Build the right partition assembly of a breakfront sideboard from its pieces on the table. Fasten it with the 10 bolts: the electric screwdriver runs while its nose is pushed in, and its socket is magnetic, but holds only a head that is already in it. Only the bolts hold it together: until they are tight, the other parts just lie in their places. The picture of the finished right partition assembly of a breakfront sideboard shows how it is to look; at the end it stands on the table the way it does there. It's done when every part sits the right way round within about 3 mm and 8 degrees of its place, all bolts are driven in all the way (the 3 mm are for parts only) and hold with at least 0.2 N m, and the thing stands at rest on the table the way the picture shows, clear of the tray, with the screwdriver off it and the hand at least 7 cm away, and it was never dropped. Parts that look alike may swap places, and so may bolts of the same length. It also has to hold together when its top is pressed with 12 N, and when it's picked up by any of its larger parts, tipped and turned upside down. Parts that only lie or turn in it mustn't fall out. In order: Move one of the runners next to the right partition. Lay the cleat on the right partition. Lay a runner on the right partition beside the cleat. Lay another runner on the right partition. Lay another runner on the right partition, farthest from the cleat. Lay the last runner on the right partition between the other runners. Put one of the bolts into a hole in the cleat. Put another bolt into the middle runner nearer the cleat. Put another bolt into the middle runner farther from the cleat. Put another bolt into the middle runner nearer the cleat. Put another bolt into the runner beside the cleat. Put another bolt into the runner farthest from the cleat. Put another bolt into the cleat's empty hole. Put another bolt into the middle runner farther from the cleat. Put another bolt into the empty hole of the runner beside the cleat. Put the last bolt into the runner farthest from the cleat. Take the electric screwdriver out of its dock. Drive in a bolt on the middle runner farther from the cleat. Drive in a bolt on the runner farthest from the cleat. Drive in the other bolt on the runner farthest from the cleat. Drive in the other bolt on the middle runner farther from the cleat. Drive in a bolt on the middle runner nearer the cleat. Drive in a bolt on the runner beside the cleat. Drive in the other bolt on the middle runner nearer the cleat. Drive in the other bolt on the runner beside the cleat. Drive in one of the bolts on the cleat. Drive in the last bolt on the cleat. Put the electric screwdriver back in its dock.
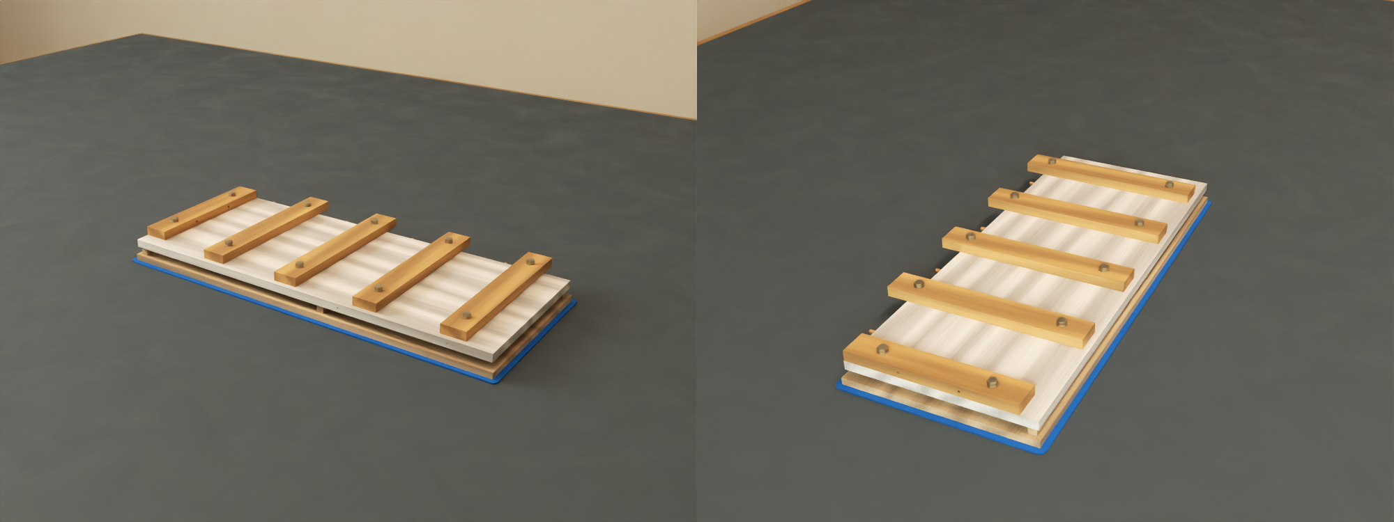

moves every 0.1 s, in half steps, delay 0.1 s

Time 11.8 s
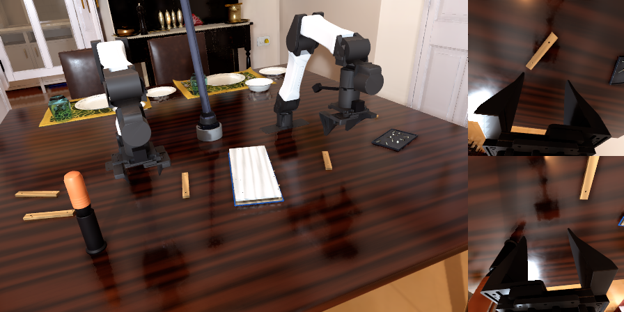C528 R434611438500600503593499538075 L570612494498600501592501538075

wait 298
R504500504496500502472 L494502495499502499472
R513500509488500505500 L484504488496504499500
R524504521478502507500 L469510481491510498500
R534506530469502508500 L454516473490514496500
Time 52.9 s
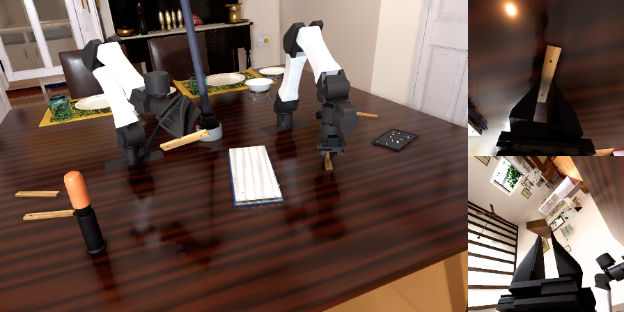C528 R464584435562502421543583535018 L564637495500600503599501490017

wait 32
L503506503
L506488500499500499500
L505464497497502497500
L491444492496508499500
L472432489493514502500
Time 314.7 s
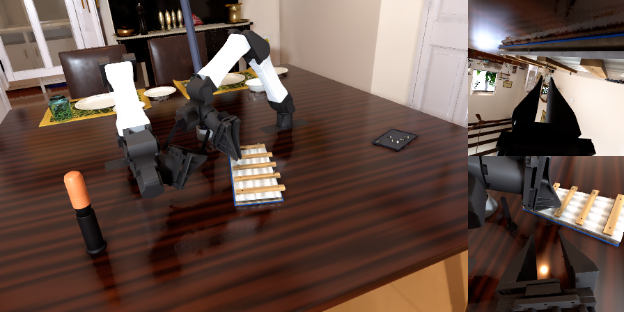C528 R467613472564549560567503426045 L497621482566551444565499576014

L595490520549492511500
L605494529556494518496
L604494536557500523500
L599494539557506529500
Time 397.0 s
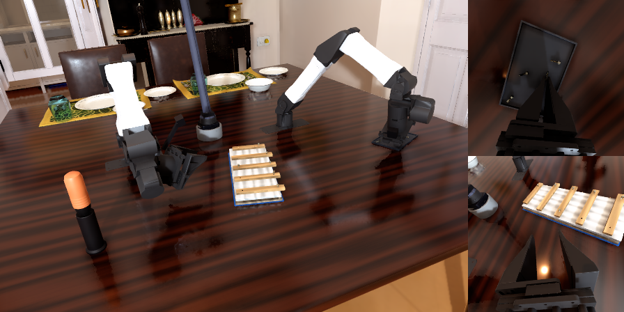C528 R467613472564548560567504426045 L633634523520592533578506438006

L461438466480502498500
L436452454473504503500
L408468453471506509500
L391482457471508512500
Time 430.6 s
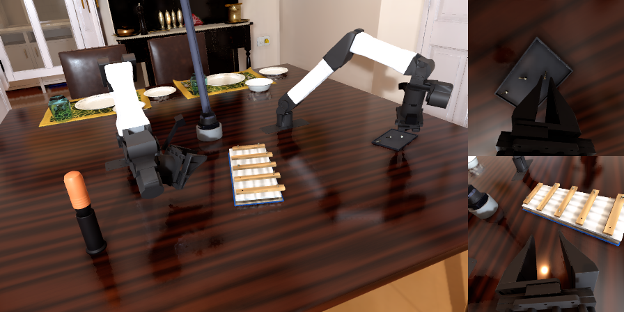C528 R467613472564548560567504426045 L637629529507594534595504470013

L500530497512500495500
L499530499
hold
L496520502
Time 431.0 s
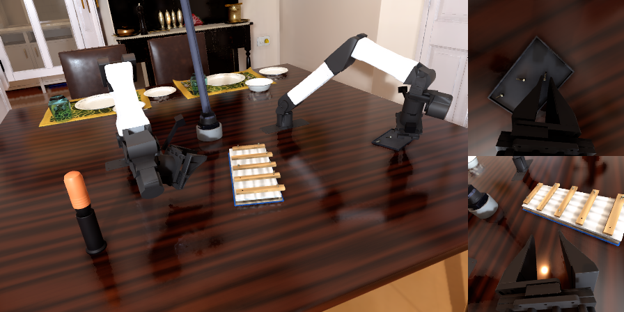C528 R467613472564548560567504426045 L637632529510592539596502471013

hold
L497516500
hold
hold
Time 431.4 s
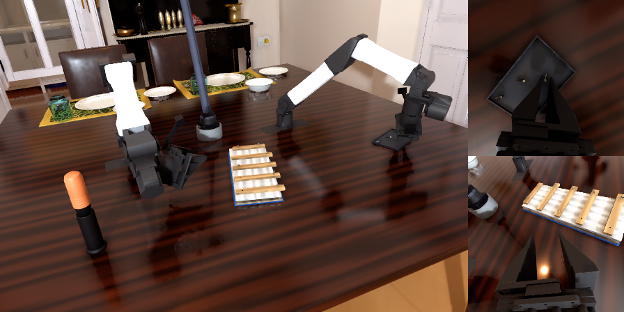C528 R467613472564548560567504426045 L637633529509591539596503471013

hold
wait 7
L499514499503502500500
L498518496503504503500
L498522493
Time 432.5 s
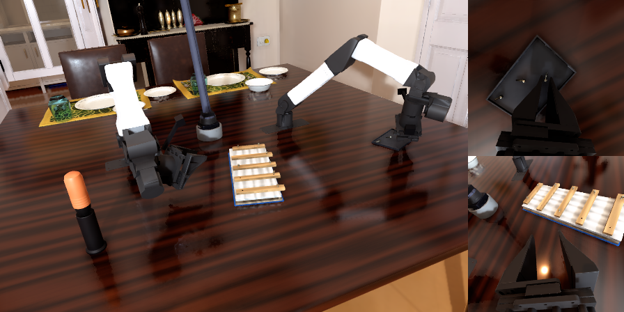C528 R467613472564548560567504426045 L637634529509591539595503470013

L499522492502506504500
L501518493
L501518493500504503500
L498520493
hold
hold
L498522493
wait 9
L498522493500502503487
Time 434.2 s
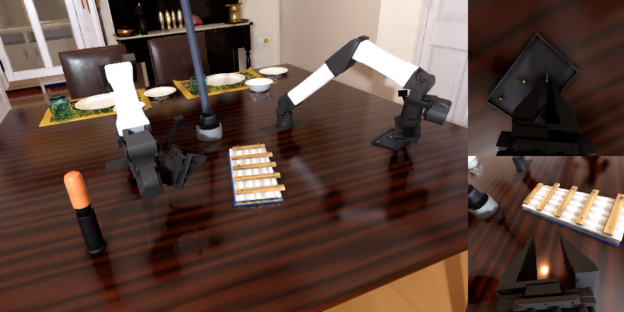C528 R467613472564548560567504426045 L637635529509591540595505469013

hold
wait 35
L501506496499502501500
L506476502500500497500
L501450499496500496500
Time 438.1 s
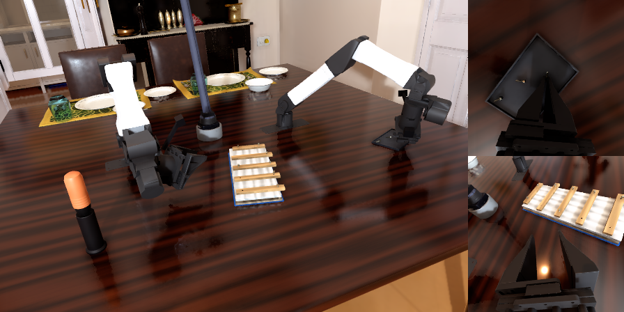C528 R467613472564548560567504426045 L637634529509591540595505469006

L489438482491502498500
L471440461483504498500
L453456445475506502500
L429472435469510505500
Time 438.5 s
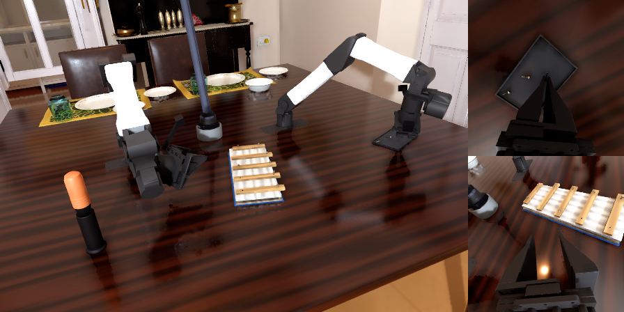C528 R467613472564548560567504426045 L633628525508593535594504467006

L412484433468512509500
L401488437468514512500
L397490441467514513500
L393490449467516516500
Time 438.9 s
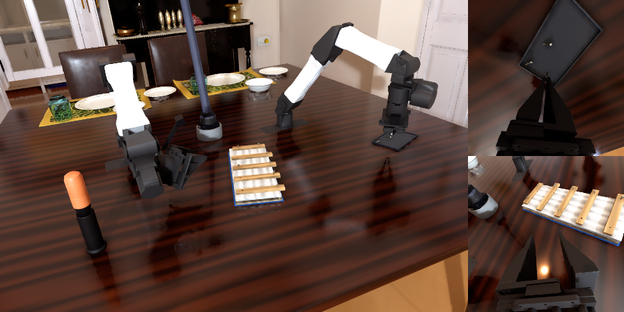C528 R467613472564548560567504426045 L617626513504599515591503458006

L392490453467516516500
L391490457467516516500
L387490462469518518500
L384490465470520519500
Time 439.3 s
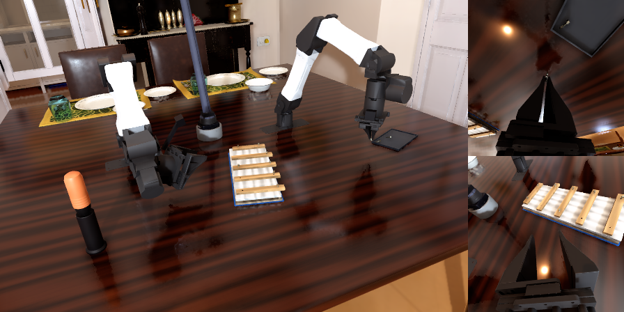C528 R467613472564548560567504426045 L596625504493600495585503448006

L383492466472520520500
L386494466472520520500
L386494466472522523500
L386492463473524524500
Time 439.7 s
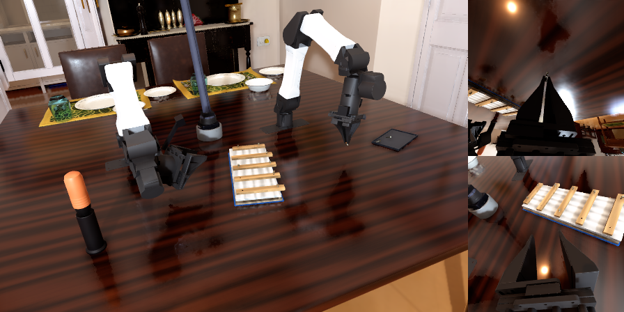C528 R467613472564548560567504426045 L574625498478595479576504435006

L387490462475526526500
L388490457478526525500
L391490452482528527500
L395490447485528526500
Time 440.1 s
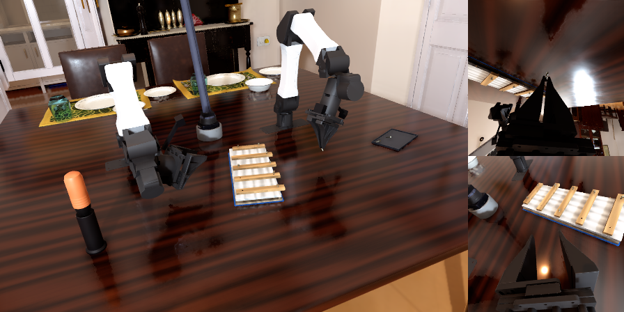C528 R467613472564548560567504426045 L553624490458586471563505422006

L393494443486528528500
L396494440487528526500
L394494439489528525500
L394494439492528525500
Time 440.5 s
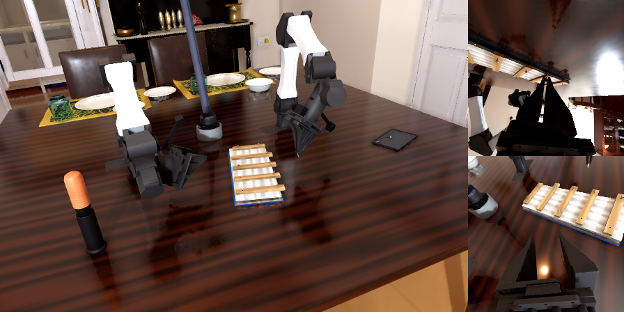C528 R467613472564548560567504426045 L533622480439575475546507411006

L393496443492526525500
L396498448494526524500
L397500457496526523500
L403502465497524521500
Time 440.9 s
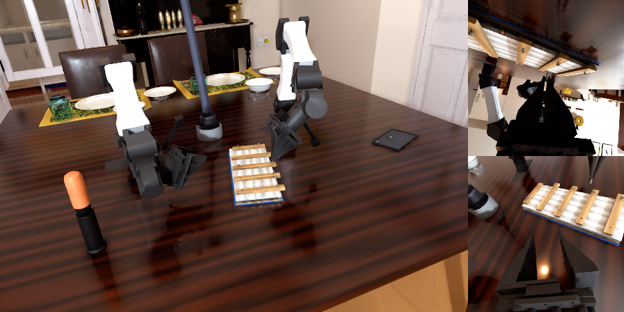C528 R467613472564548560567504426045 L514621470424563484528509404006

L409504476497522519500
L422510482498518517500
L438518485498514514500
L455526490499510510500
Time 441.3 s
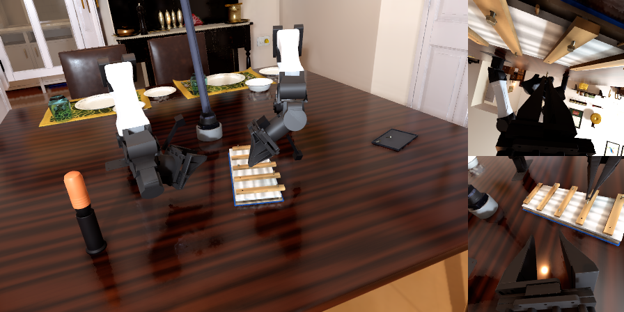C528 R467613472564548560567504426045 L498622467416554494514510401006

L473532497502506504500
L485530502
L492520503503502503500
hold
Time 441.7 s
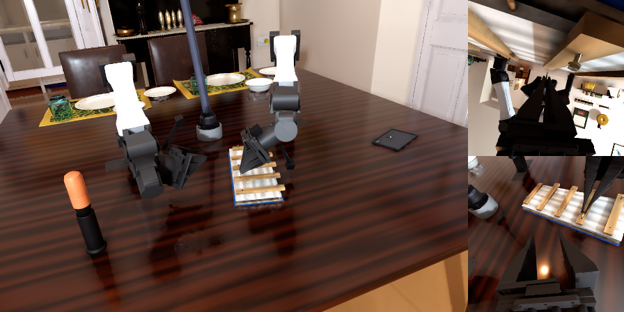C528 R467613472564548560567504426045 L494627466415552496511509401006

L493512505
hold
hold
hold
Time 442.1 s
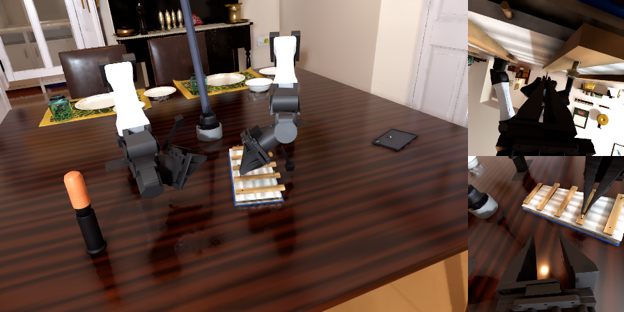C528 R467613472564548560567504426045 L494627466415552496510510401006

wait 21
L495508503501502501500
L496510502500504503500
L497510500497504503500
L494510500497506503500
L493512502
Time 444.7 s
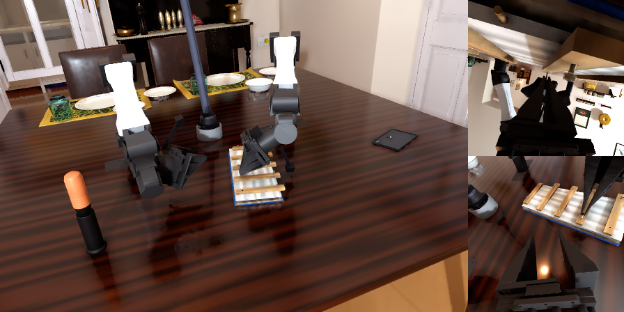C528 R467613472564548560567504426045 L494628466414552497508508401006

L497514503
L499512501
hold
hold
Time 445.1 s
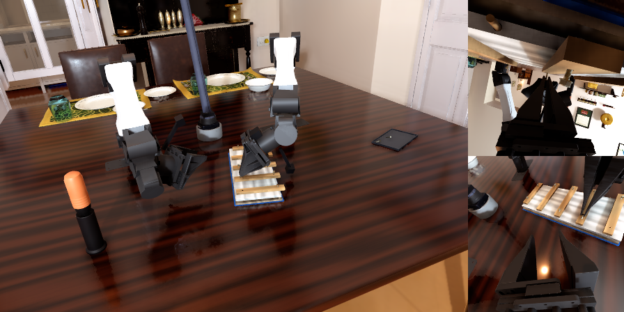C528 R467613472564548560567504426045 L494628466414552497508507401006

hold
hold
hold
hold
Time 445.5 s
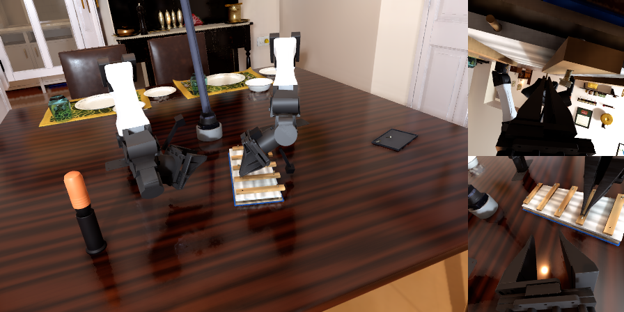C528 R467613472564548560567504426045 L494628466414552497508507401006

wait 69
L500512500500502500500
hold
L499514501503502500514
L499512501503500500508
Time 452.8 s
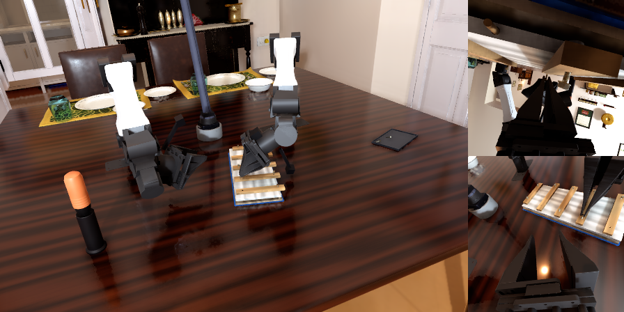C528 R467613472564548560567504426045 L495629466414552497508507401019

L499508501
L501486499497500500500
L498458496494500498500
L517438493498494496500
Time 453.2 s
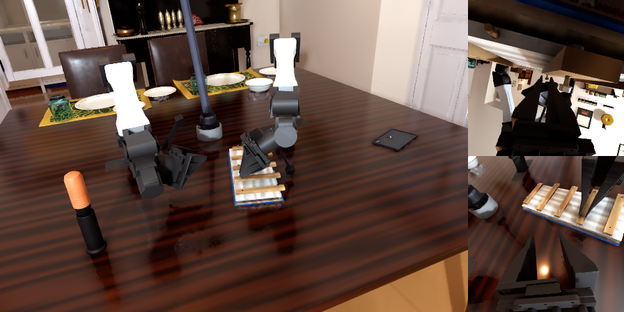C528 R467613472564548560567504426045 L494628466415552497507507401014

L538430491502486494500
L561446498508474491500
L590472504518464486500
L610490512525456484500
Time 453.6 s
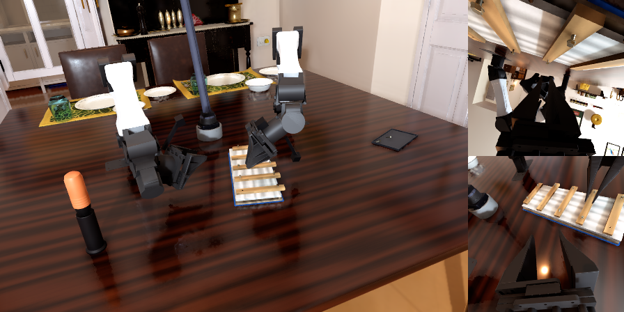C528 R467613472564548560567504426045 L505620465419557489523514404014

L618500521529450483500
L620502531530448484500
L617498537530446484500
L615496542532444485500
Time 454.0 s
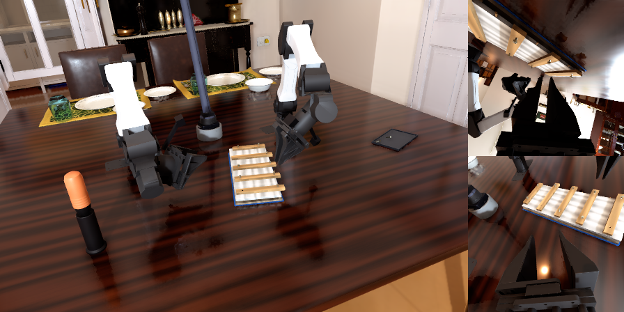C528 R467613472564548560567504426045 L527621469431568475555527421014

L614494550530442487500
L612496554529442488500
L608498556531442490500
L603498556531440490500
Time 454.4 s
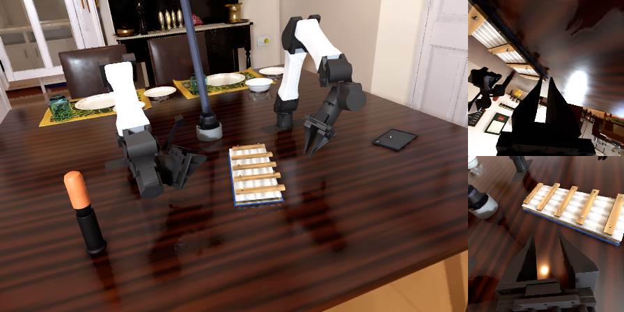C528 R467613472564548560567504426045 L549622477449579466582534454014

L601498557532440491500
L601502557531438492500
L600506553529438494500
L600504553529438494500
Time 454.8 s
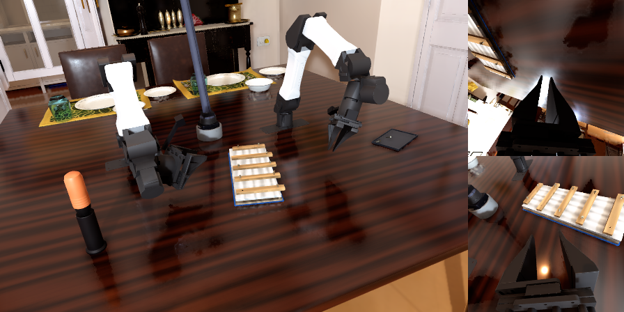C528 R467613472564548560567504426045 L569623487467588466594535498014

L597504556531440495500
L600504556530438497500
L600510556530438497500
L599512560530438497500
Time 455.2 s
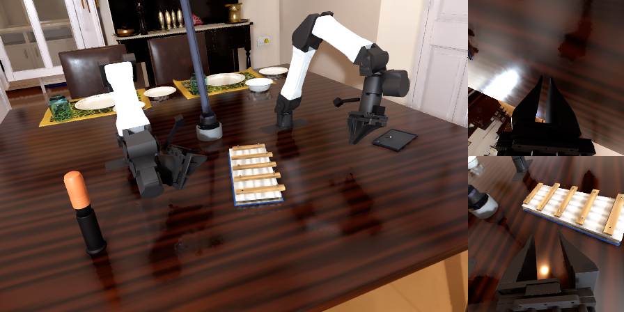C528 R467613472564548560567504426045 L587624497482594472587528541014

L600512562530438497500
L599512566528438498500
L598514570527438500500
L593514576527440500500
